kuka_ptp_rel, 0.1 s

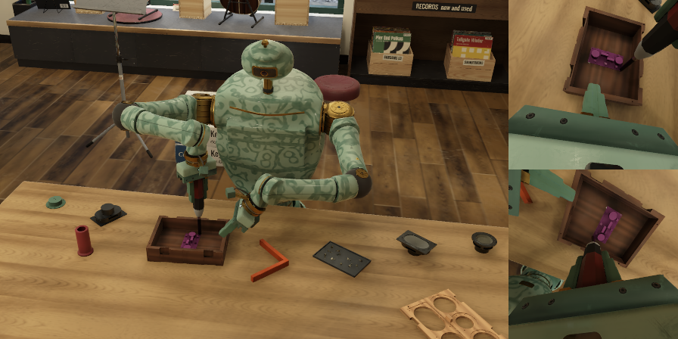R joints 125 39 -94 108 -114 113 -11, 516 -161 156, 1 0 -100, 67 -74 1, 31. L joints 93 19 -74 87 -111 73 -43, 585 -66 83, 5 -64 -76, -100 -8 0, 0. Torso joints 156. Base. Camera 1918 236 1089, -86 -14 -50, -16 99 1

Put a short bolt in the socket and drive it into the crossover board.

R: PTP_REL {A1 0.07, A2 0.11, A3 -0.05, A4 -0.03, A5 -0.01, A6 0.06, A7 -0.18}
R: GRIP(21.4)
L: PTP_REL {A1 -0.02, A2 0.06, A3 0.02, A4 0.03, A5 0.03, A6 -0.01, A7 -0.03}
L: GRIP(1.6)
